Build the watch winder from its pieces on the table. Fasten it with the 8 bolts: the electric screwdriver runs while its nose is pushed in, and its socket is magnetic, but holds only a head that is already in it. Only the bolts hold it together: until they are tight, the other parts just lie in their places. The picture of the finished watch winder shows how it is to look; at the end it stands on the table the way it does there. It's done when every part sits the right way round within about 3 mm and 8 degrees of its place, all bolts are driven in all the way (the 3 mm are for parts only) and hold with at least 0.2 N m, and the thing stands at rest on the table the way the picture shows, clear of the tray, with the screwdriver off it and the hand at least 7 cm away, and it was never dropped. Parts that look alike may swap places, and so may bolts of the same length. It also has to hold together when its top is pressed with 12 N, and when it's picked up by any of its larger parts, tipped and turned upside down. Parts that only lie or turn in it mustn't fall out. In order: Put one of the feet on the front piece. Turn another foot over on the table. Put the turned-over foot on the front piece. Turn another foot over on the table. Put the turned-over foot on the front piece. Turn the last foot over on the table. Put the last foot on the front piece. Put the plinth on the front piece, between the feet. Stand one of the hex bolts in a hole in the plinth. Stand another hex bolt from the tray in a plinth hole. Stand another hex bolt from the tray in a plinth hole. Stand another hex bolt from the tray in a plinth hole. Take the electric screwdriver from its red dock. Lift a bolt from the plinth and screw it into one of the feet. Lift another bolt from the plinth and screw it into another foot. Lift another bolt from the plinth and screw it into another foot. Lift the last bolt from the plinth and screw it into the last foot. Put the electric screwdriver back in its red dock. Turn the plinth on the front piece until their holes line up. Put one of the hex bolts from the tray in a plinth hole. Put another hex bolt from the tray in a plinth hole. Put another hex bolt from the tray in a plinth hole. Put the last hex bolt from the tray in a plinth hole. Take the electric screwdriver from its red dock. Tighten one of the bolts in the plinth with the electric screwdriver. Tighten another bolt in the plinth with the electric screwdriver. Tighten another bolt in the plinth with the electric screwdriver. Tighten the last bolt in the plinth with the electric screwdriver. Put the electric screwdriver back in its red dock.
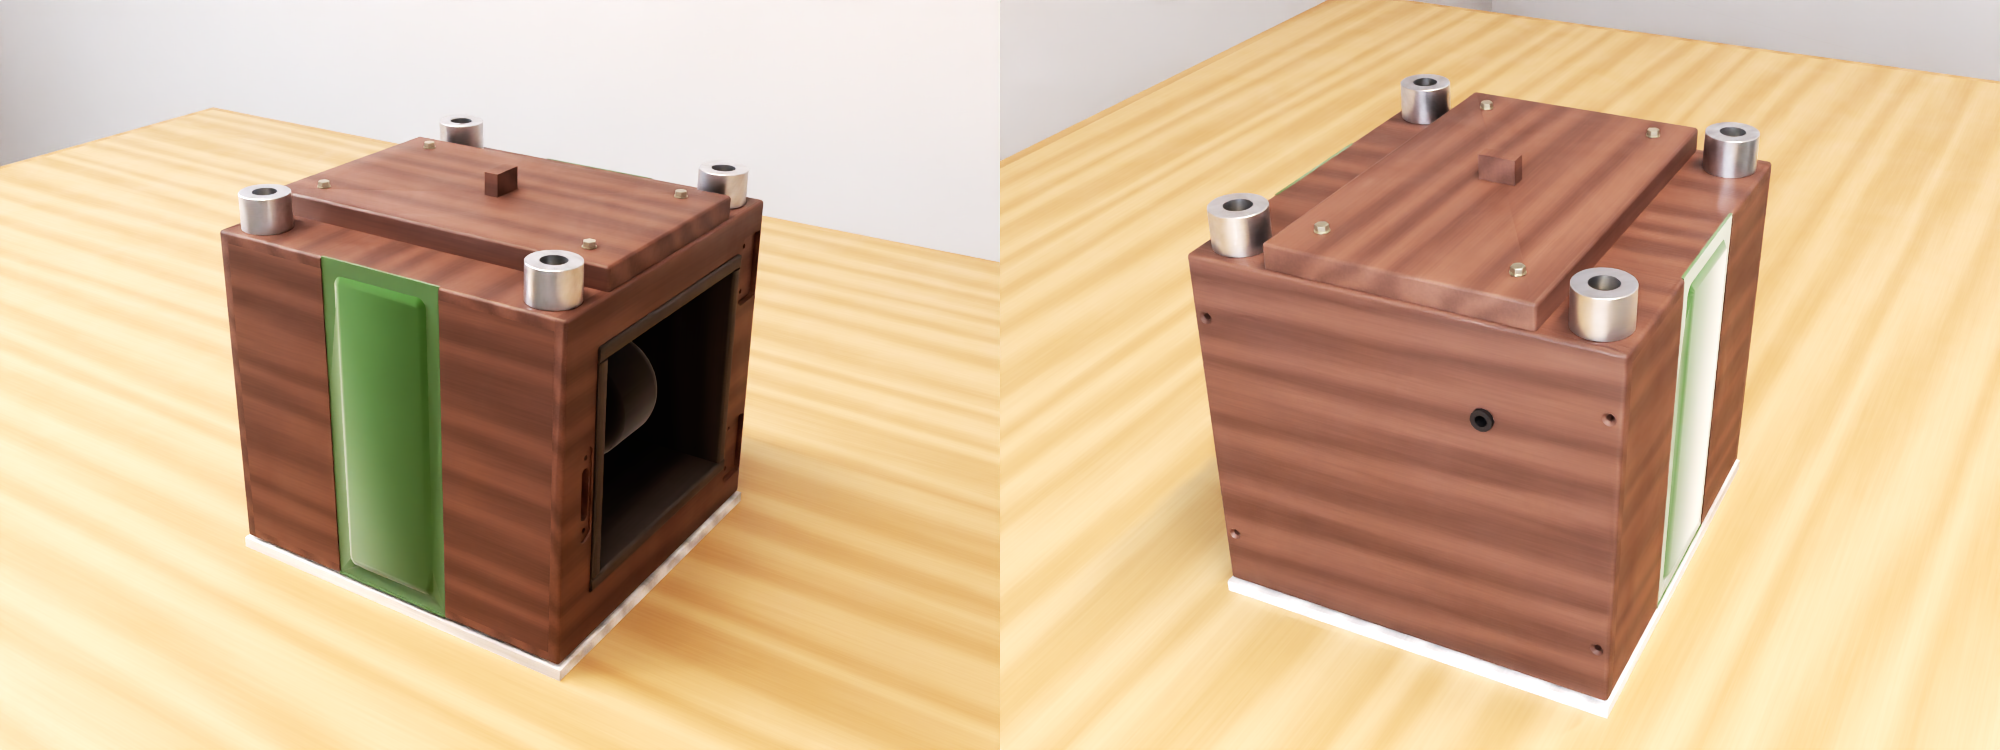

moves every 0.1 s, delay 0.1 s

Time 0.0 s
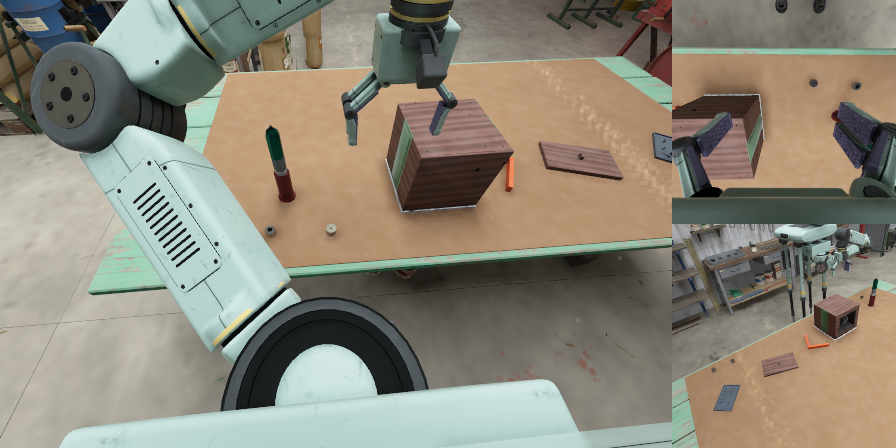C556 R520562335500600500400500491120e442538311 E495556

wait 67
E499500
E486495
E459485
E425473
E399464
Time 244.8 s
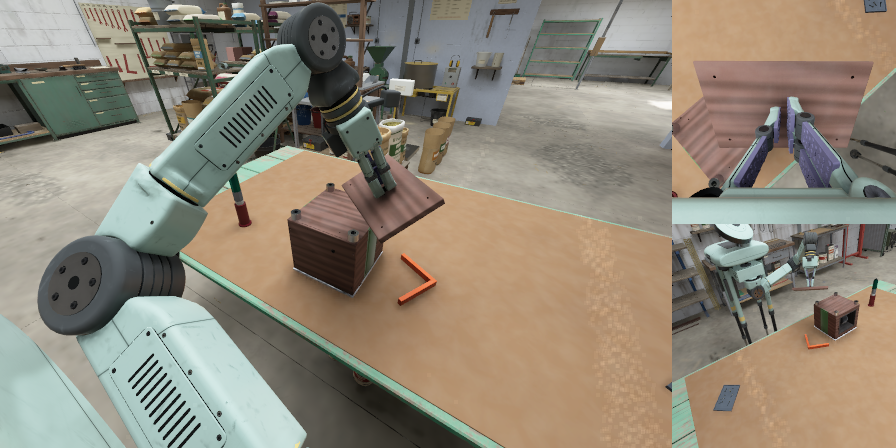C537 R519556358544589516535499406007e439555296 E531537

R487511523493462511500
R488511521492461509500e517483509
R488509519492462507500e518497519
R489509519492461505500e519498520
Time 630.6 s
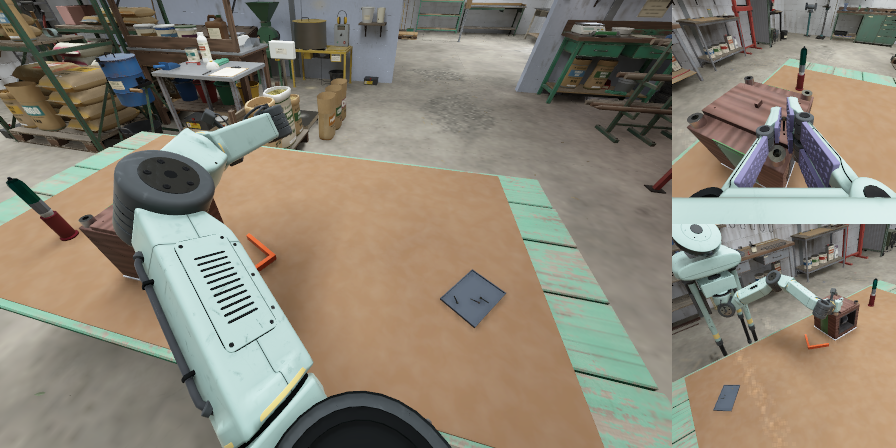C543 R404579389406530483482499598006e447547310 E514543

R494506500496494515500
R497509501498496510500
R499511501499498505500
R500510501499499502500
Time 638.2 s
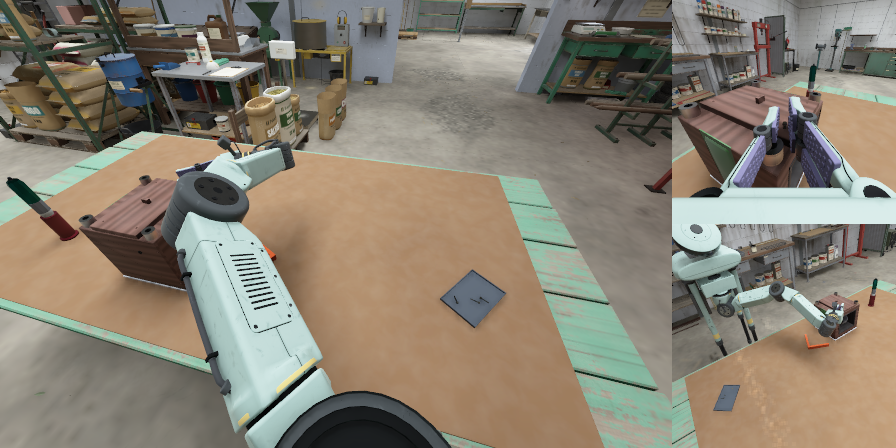C543 R402590389404511474473499596011e452559318 E514543

hold
hold
hold
hold
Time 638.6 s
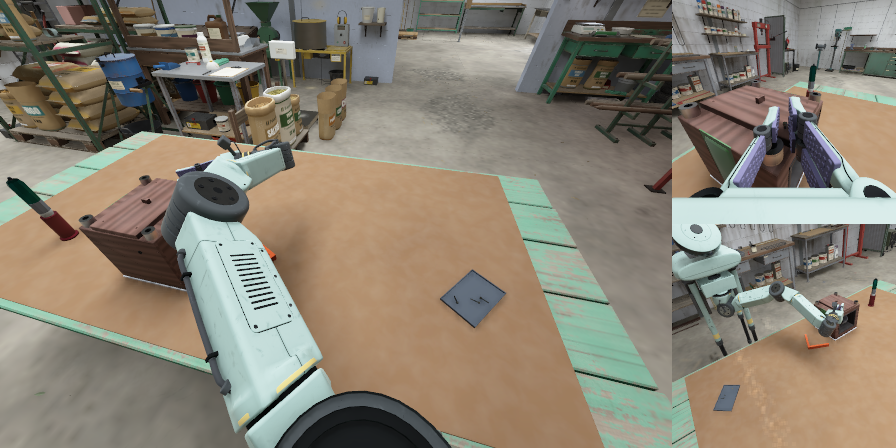C543 R402590389404511474473499596011e452559318 E514543

hold
hold
hold
hold
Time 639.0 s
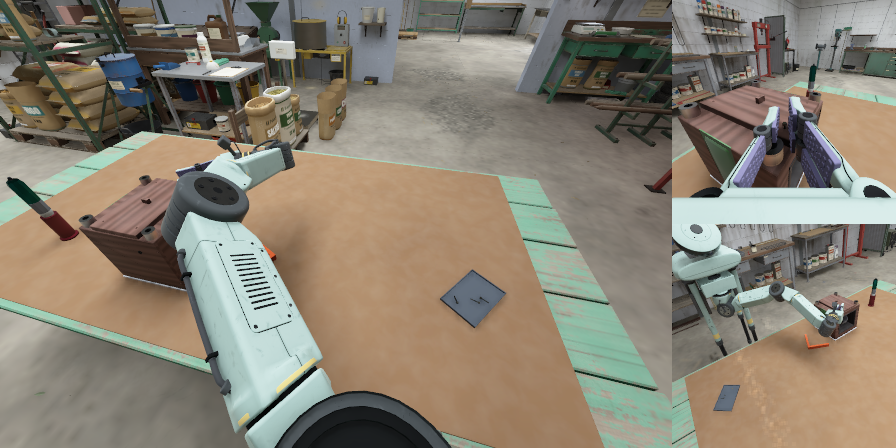C543 R402590389404511474473499596011e452559318 E514543

hold
hold
hold
hold
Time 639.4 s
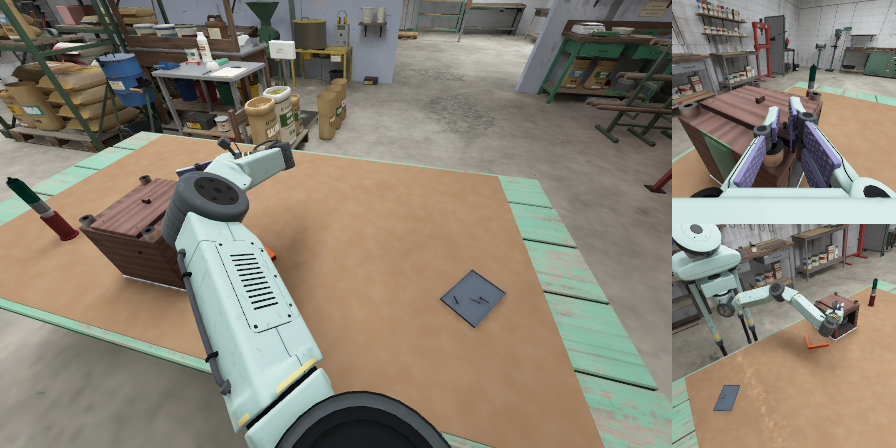C543 R402590389404511474473499596011e452559318 E514543

hold
hold
hold
hold
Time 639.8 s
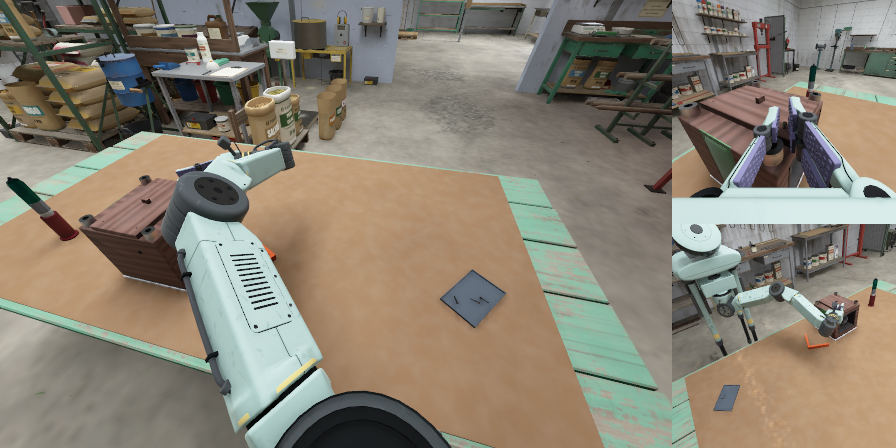C543 R402590389404511474473499596011e452559318 E514543

hold
hold
hold
hold
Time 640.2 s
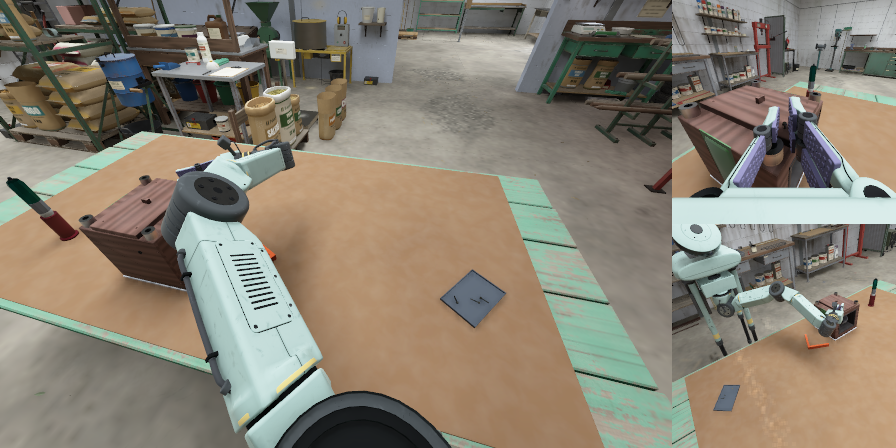C543 R402590389404511474473499596011e452559318 E514543

hold
hold
hold
hold
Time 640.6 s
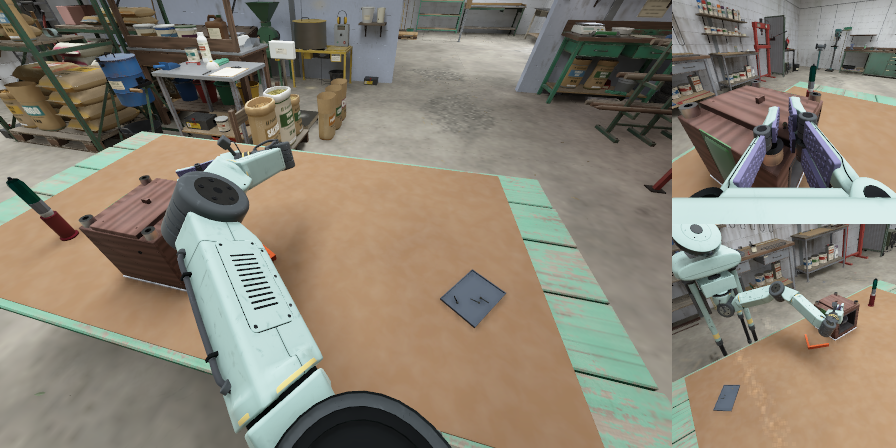C543 R402590389404511474473499596011e452559318 E514543

hold
hold
hold
hold
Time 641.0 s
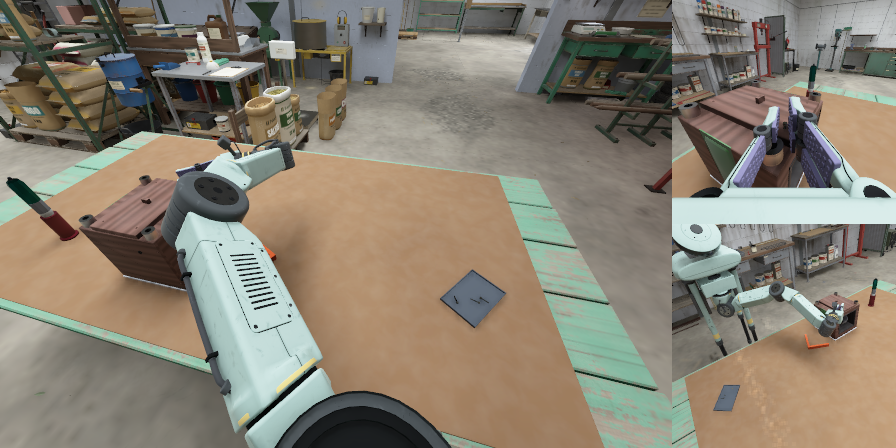C543 R402590389404511474473499596011e452559318 E514543

hold
hold
hold
hold
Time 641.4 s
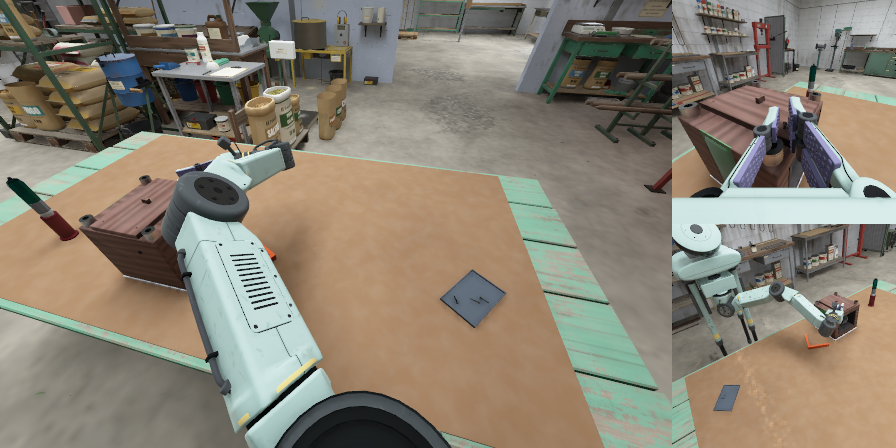C543 R402590389404511474473499596011e452559318 E514543

hold
hold
hold
hold
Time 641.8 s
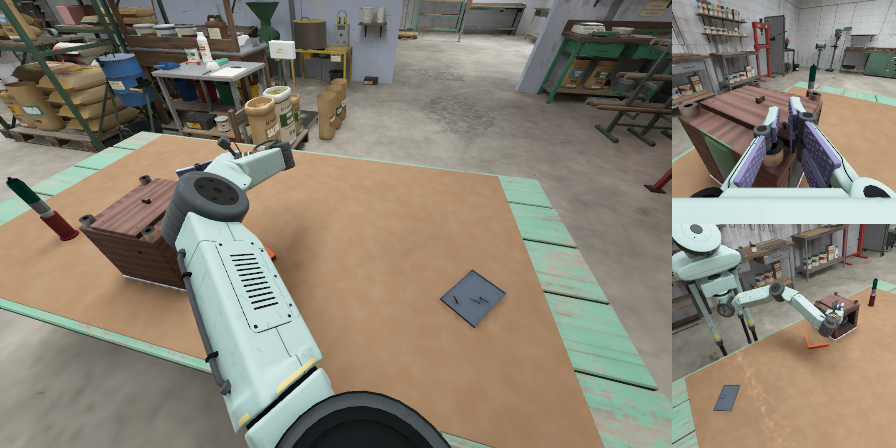C543 R402590389404511474473499596011e452559318 E514543

hold
hold
hold
hold
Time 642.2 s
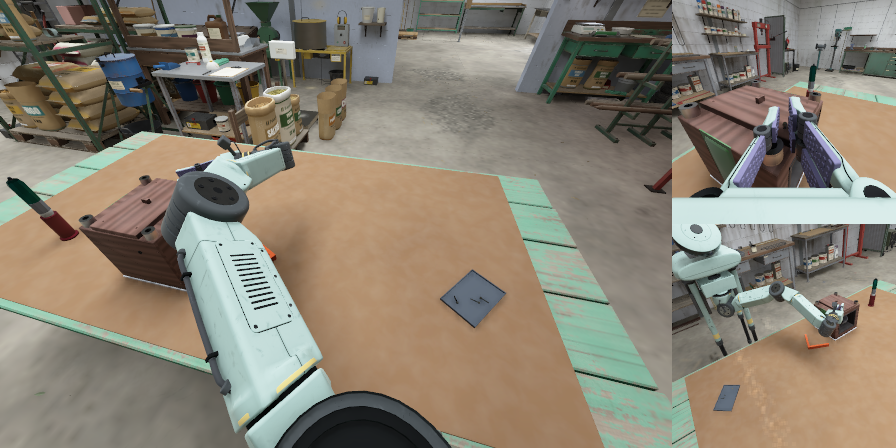C543 R402590389404511474473499596011e452559318 E514543

hold
hold
hold
hold
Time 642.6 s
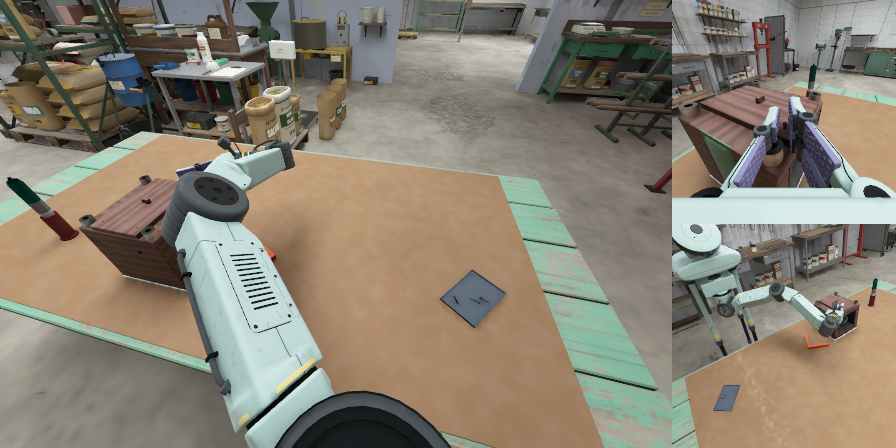C543 R402590389404511474473499596011e452559318 E514543

hold
hold
hold
hold
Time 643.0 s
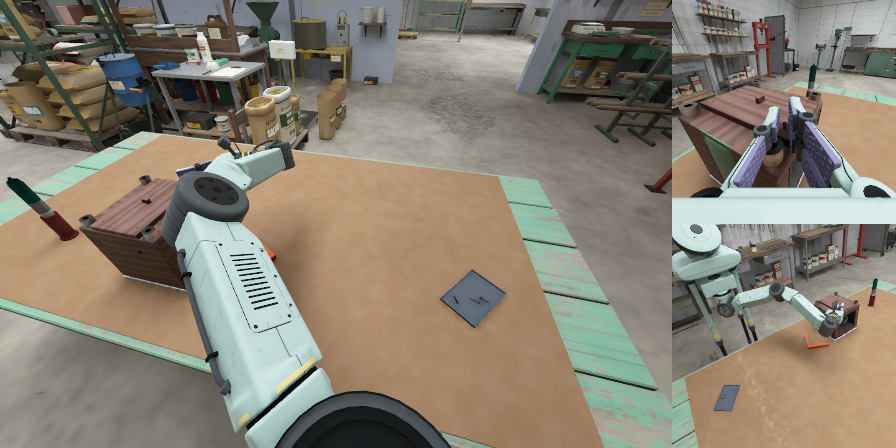C543 R402590389404511474473499596011e452559318 E514543

hold
hold
hold
hold
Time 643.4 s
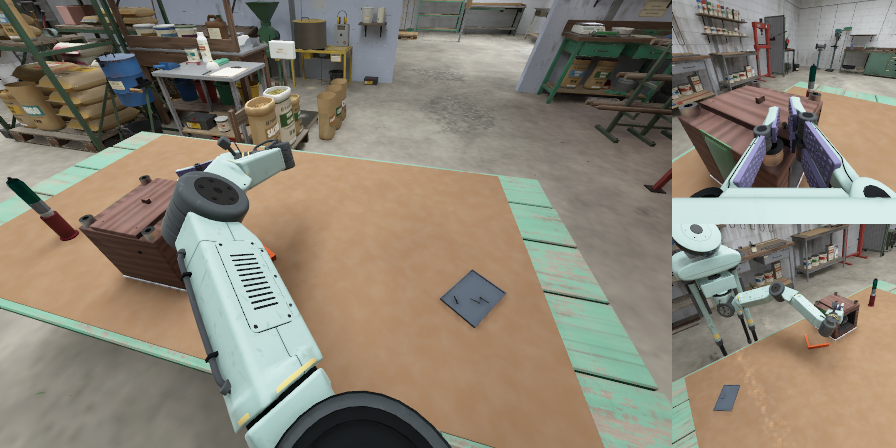C543 R402590389404511474473499596011e452559318 E514543

hold
hold
hold
hold
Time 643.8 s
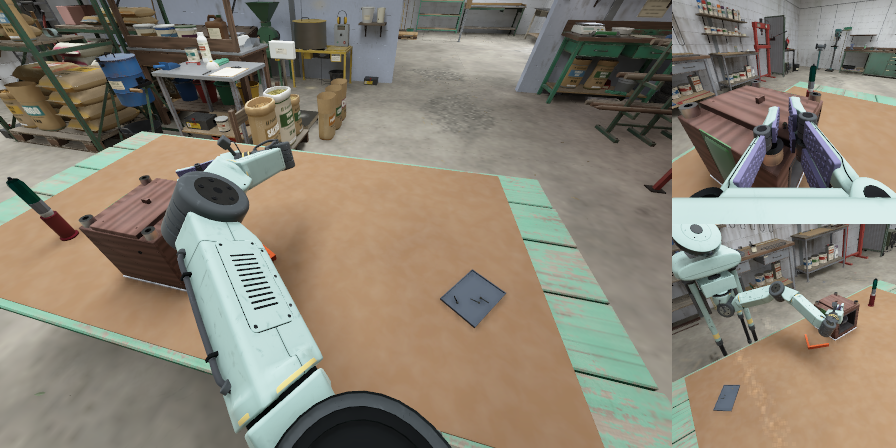C543 R402590389404511474473499596011e452559318 E514543

hold
hold
hold
hold
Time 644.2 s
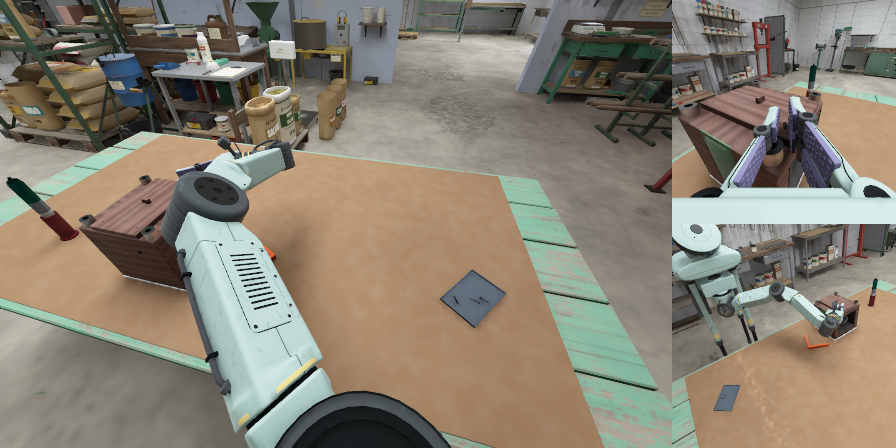C543 R402590389404511474473499596011e452559318 E514543

hold
hold
R500498500500500500509
R500494500
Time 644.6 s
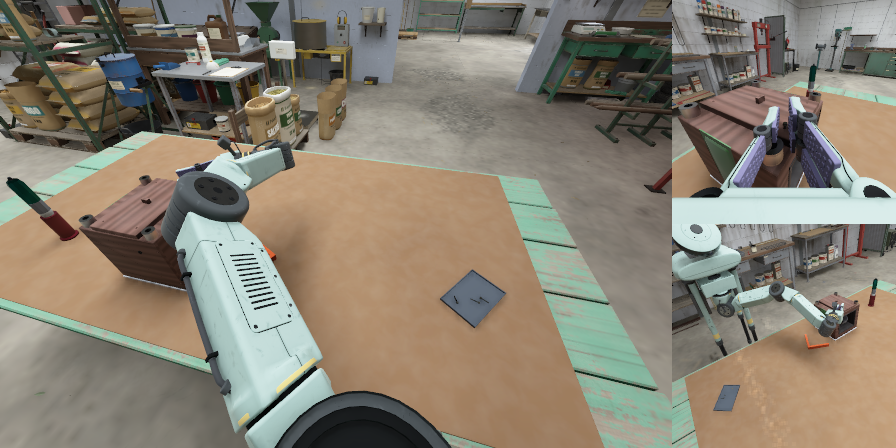C543 R402590389404511474473499596012e452559318 E514543

R500488500
R500483500501501499500
R502483500502502495500
R505486500502504489500
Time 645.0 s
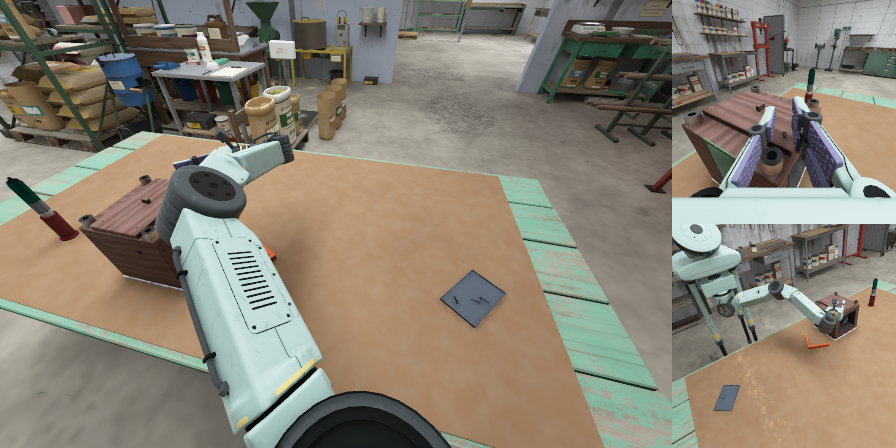C543 R402584389404513475474498597020e452556317 E514543

R508491500503506484500
R508495500504507482500
R509499500503507482500
R510502500502508482500
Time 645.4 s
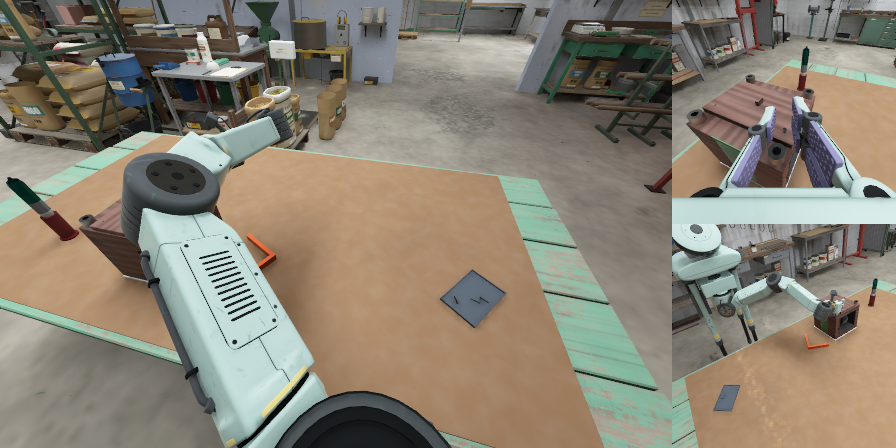C543 R405581389408536484483499598020e447548311 E514543

R515504499502511481500
R522506497501514480500
R531508495500519481500
R540511493498524481500
